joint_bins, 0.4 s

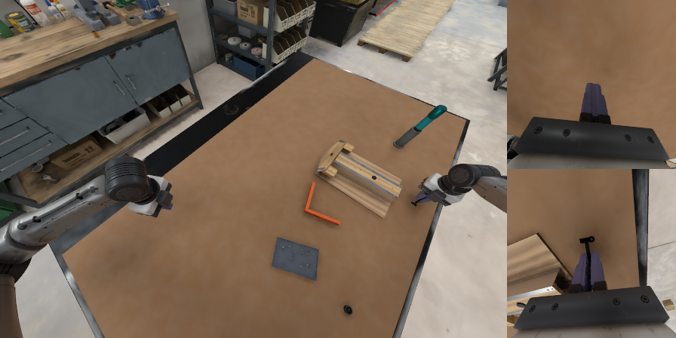R joints 81 74 -108 70 97 -64 -134, 458 -646 43, 0 0 -100, -78 -63 0, 4. L joints 53 59 -55 130 77 -102 -37, 389 269 160, 0 -1 -100, 98 -20 0, 0. Torso joints 288. Base. Head 0 60. Camera 227 0 660, 50 0 -87, 0 -100 0

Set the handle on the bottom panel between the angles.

140 126 135 145 119 112 188 12 128 128 128 128 128 128 128 1 128 128 128 128 128 128
